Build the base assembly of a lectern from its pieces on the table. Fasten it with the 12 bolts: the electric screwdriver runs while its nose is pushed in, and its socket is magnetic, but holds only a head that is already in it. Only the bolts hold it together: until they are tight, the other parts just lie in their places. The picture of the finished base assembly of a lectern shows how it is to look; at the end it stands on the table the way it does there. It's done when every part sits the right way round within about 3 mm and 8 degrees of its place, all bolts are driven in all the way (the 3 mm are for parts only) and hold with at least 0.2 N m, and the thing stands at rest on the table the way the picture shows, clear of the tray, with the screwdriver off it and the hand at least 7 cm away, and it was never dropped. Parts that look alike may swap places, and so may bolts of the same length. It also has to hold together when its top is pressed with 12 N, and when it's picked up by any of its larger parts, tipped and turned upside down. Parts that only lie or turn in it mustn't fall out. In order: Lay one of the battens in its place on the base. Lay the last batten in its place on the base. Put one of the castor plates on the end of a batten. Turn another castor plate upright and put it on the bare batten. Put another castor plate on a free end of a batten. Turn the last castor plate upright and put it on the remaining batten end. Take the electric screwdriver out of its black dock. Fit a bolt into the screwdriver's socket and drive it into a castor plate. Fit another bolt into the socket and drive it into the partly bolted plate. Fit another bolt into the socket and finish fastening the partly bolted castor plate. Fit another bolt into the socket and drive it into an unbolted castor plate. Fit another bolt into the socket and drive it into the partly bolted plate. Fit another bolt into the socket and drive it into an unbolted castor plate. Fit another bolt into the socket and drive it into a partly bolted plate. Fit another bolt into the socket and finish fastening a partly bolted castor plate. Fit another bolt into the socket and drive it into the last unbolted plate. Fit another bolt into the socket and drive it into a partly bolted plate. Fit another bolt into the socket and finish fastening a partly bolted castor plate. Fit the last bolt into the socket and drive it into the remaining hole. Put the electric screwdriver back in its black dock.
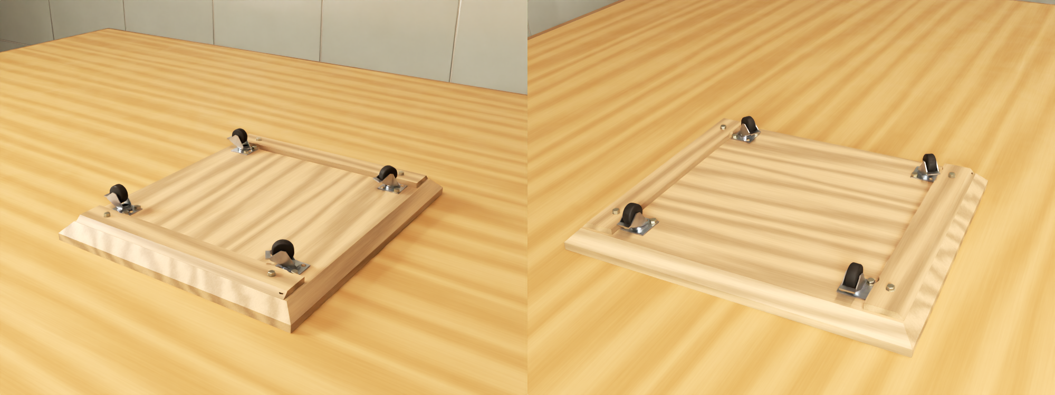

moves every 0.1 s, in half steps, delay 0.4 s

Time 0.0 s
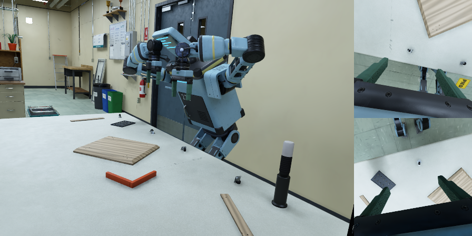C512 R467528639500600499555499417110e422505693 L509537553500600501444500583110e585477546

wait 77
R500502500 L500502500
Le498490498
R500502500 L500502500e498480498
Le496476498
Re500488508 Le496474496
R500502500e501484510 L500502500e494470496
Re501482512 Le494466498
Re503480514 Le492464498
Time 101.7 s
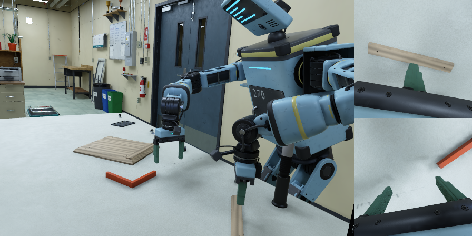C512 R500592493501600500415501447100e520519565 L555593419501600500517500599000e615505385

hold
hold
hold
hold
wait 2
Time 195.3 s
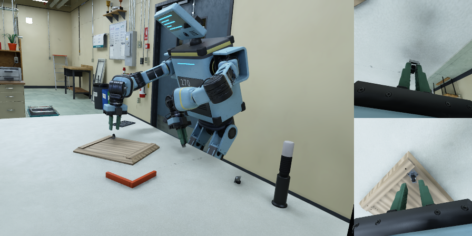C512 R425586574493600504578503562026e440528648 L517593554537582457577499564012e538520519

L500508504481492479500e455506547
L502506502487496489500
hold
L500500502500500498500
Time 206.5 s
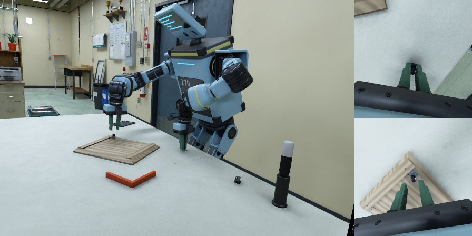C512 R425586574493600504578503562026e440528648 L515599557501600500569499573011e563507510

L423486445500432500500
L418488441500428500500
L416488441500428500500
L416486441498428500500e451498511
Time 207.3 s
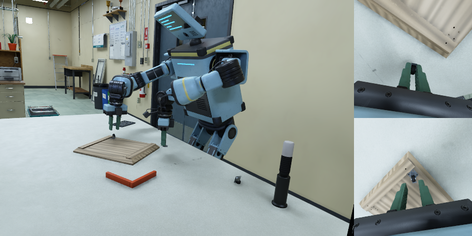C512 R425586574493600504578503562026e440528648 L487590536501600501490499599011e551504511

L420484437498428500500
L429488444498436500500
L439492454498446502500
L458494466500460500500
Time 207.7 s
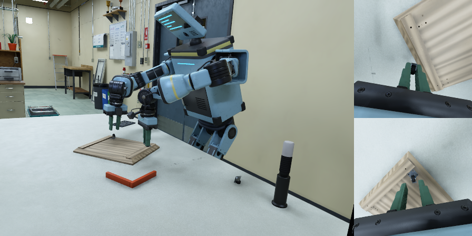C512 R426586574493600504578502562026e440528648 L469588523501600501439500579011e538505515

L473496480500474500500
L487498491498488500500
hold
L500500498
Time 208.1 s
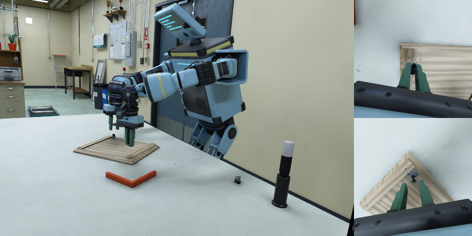C512 R425586574493600504578503562026e440528648 L454585512500600501410500544011e526508522

hold
hold
hold
hold
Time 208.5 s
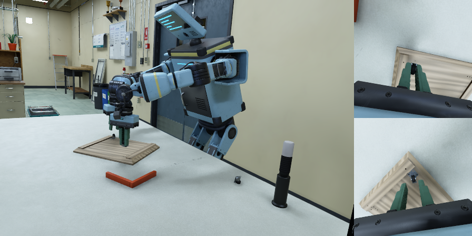C512 R425586574493600504578503562026e440528648 L452585510501600500407500536011e524508523

hold
hold
L500500500500498500500
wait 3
L500504502e498496502
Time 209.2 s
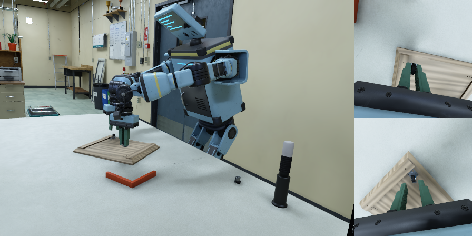C512 R425586574493600504578503562026e440528648 L452585510501600500407500536011e524508523

L500512504
L498524504
L500538508
L500538508
L500532504
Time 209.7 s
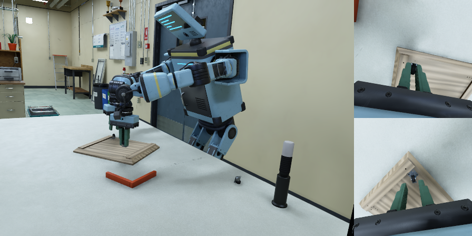C512 R425586574493600504578503562026e440528648 L452585510501600500406500535011e524508523

L500522502
L500516500
hold
L500502500
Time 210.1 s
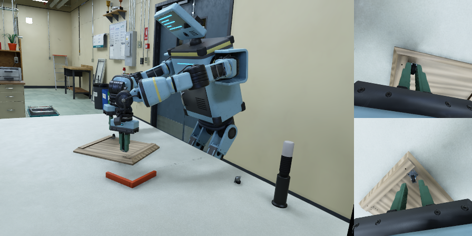C512 R425586574493600504578502562026e440528648 L452593511501600500406501535011e523512525

hold
hold
hold
hold
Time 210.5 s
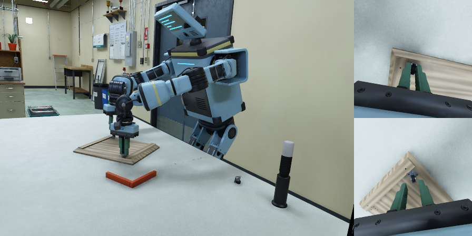C512 R425586574493600504578503562026e440528648 L452595511500600500406500535011e522513526

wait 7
L500502500
hold
L502504500
L502506500
L502508500
L500506500
hold
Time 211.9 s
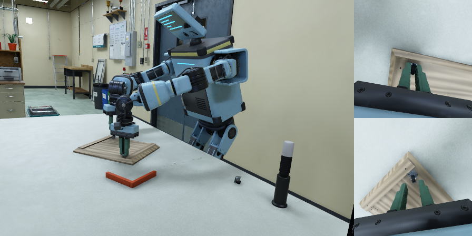C512 R425586574493600504578503562026e440528648 L452596511501600500406500535011e523514526

hold
hold
hold
hold
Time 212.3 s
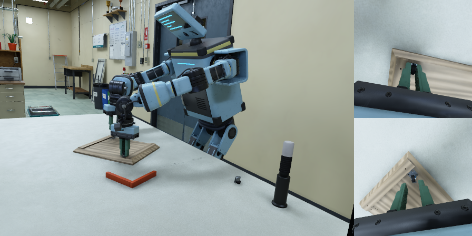C512 R425586574493600504578503562026e440528648 L452597511501600500406501535011e522514526

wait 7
L500504500500498502515
hold
L500504500500500500500
hold
L500500498
L500496498
L500490500
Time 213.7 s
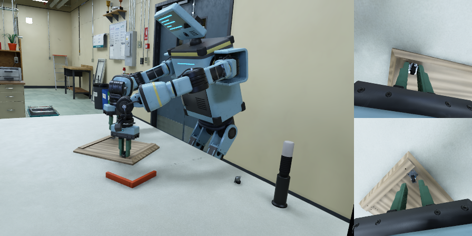C512 R425586574493600504578503562026e440528648 L452597512500600501406500535026e523514526

L500476500
L500468500e506474492
L500464500
L502466500
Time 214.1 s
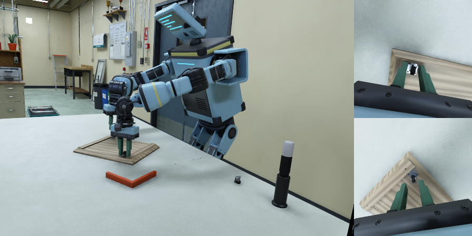C512 R425586574493600504578502562026e440528648 L452596511500600500406500535026e523514525

L502474500
L500484502
hold
hold
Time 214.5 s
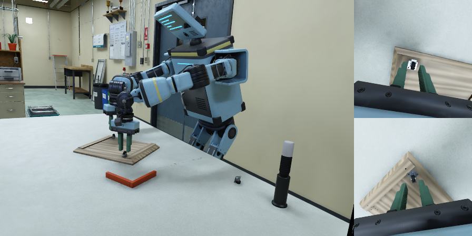C512 R425586574493600504578503562026e440528648 L452590511500600500406500535026e524509523

hold
hold
hold
hold
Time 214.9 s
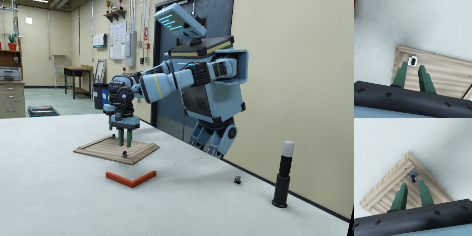C512 R425586574493600504578503562026e440528648 L452587512500600500406500535026e525508523

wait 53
R500492502
R500484506500498498514
R499480518500492498500
R498480534500486500500
R495484556500478500500
R497492576500470498500
R496500592500464496500
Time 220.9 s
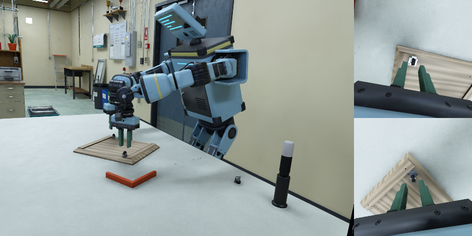C512 R425584575494600504577502564036e438528650 L452587512500600500406500535026e525508523

R496506602500460496500
R496508604500458498500
R496510604500458496500
R492508603502458496500
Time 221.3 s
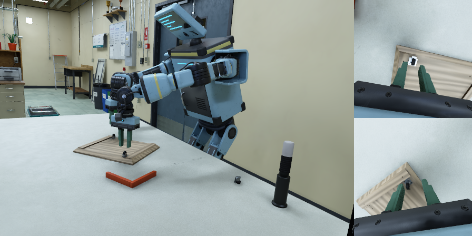C512 R425581588494600502564502577040e429530667 L452587512500600500406500535026e525508523

R492508603502456496500
R492508605500456496500
R492510607500458496500
R492510609502460498500
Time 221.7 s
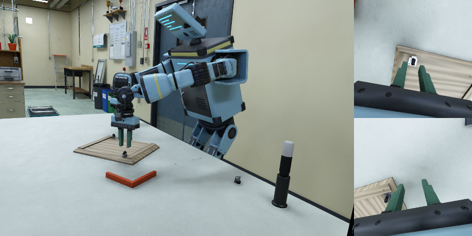C512 R423582611495600500537502593040e424531691 L452587512500600500406500535026e525508523

R494510607502458498500
R494512605502458498500
R492512603502460496500
R494510593502464496500
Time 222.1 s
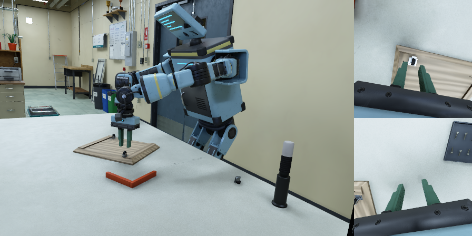C512 R421584634497600499505501600040e424528715 L452587512500600500406500535026e525508523

R497508578502468498500
R497506556502476500500
R498502534500486500500
R499500516500494500500
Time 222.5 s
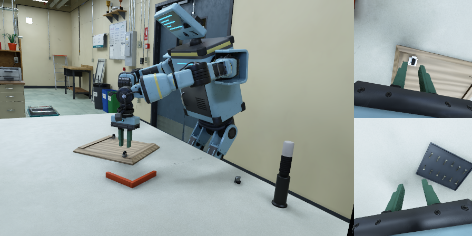C512 R419587657499600499475500597040e429522735 L452587512500600500406500535026e525508523

R498500506
hold
hold
hold
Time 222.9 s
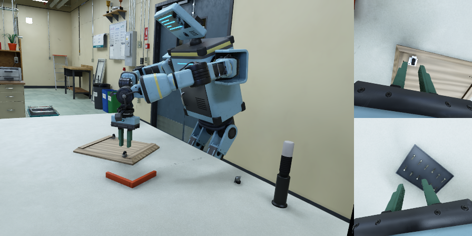C512 R419587668499600500460500592040e432518743 L452587512500600500406500535026e525508523

hold
B500498500
B499494500
B497490500
L498498502 B495485500
B494480500
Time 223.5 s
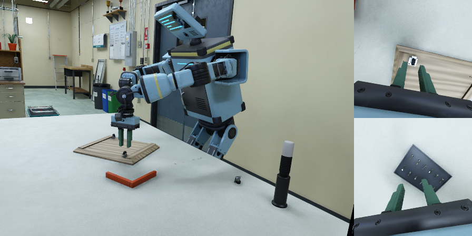C512 R419587668499600500460500592040e432518743 L452587512500600501406500535026e525508523

B493476500
B492473499
B492470499
B491468500
